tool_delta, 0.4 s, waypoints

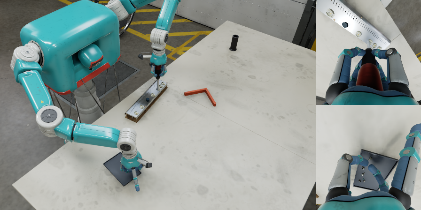R -98 1070 694, 7 100 2, -97 7 -23, 4, tips 0 -9 111, 96 0 108, 0 9 111, -95 0 109. L 4 936 1191, -2 100 0, -78 -2 63, 22, tips 0 19 121, 18 0 121, 0 -17 121, -18 0 121. Base. Camera 1091, 0 70 71, 100 0 0

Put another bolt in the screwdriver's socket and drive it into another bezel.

R500500500500500500501t500500500i499500500m500501501r499500499 L500500503501499500486t499477486i471505479m497527481r532505478 B499500500
